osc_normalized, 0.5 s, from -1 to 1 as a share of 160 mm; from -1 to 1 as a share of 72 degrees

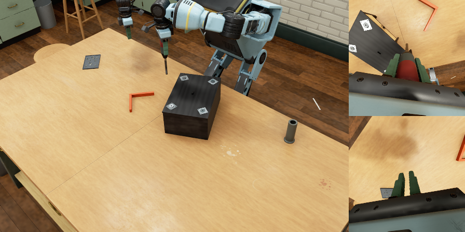R 435 -349 218, 0 0 -100, 47 88 0, 12. L 526 42 324, 0 1 -100, -50 -86 0, 36. Base. Camera 1486 1130 1210, -50 -55 -67, -70 71 -6

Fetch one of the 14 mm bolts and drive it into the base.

[0.000, 0.000, 0.000, 0.000, 0.000, 0.000, 0.78, 0.000, 0.000, 0.000, 0.000, 0.000, 0.000, 0.98, 0.209, -0.311, -0.001]
